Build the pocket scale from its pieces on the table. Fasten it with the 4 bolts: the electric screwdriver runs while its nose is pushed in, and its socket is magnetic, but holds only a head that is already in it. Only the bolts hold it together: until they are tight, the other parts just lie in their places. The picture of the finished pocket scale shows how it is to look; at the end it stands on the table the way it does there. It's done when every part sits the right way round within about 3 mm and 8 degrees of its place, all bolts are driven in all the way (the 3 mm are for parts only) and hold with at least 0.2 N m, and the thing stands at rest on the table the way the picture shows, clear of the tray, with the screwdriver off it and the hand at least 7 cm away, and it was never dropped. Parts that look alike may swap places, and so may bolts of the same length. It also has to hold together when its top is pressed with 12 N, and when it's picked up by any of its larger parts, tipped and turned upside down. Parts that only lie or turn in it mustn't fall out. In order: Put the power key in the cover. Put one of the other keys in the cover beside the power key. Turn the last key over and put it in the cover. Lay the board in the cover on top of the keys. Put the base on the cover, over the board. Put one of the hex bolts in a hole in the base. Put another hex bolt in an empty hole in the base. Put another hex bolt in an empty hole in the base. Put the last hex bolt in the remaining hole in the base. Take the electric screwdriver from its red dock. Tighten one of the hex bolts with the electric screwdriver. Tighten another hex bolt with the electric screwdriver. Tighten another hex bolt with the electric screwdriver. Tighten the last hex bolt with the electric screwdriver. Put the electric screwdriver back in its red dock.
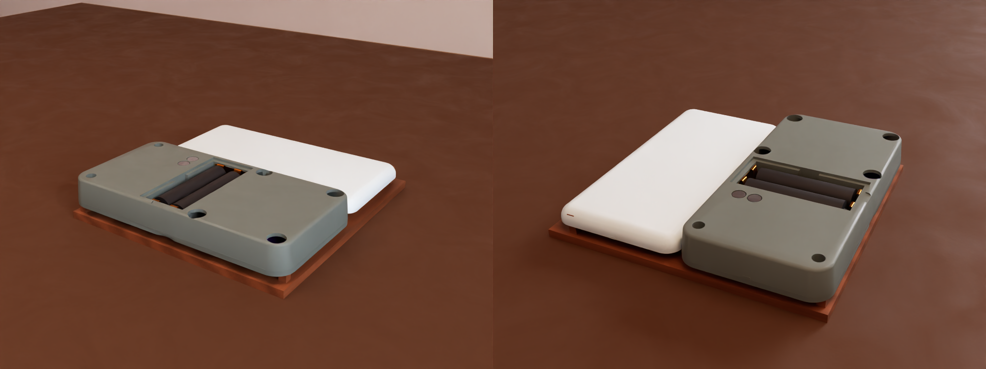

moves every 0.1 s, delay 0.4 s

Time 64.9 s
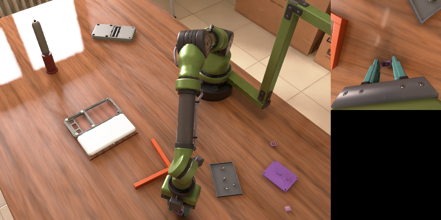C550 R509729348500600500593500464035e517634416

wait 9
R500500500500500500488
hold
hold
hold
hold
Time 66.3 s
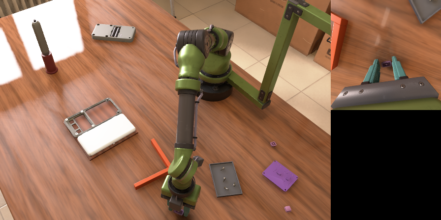C550 R509729348500600500593500464035e517634416

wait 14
R500496500
R499491500
R497485502
R495480505501501500500
R489479511501502499500
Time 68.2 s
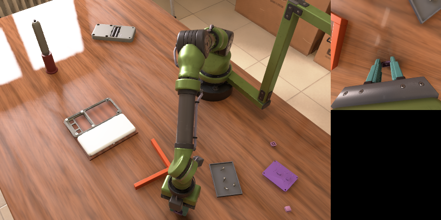C550 R509729348500600500593500464027e517634416

R481481517501504499500
R473487523501505499500e486488518
R467494528502506499500
R464498532502507498500
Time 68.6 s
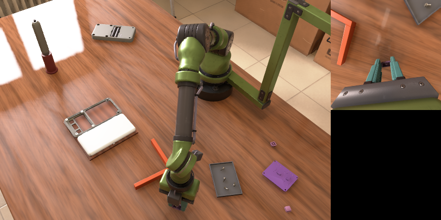C550 R507722350500600501593500463027e517631418

R465499534502507498500
R465499534502507498500
R464499532502506498500
R463499531502506498500
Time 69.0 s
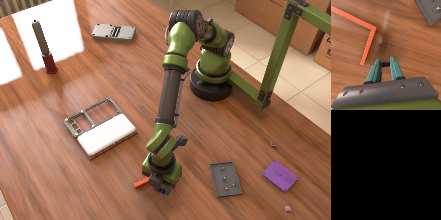C550 R493718362503600502589499454027e510625428

R463499531501507498500
R462499531501507499500
R462500532501507499500
R462499532502507498500
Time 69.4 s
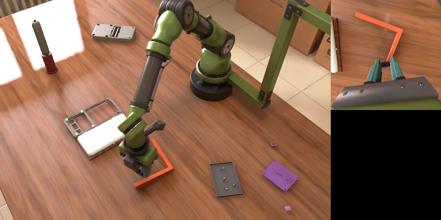C550 R478717376506600505584497446027e504623435

R462498533502507498500
R463498533501506498500
R464499533501506498500
R463499533501507498500
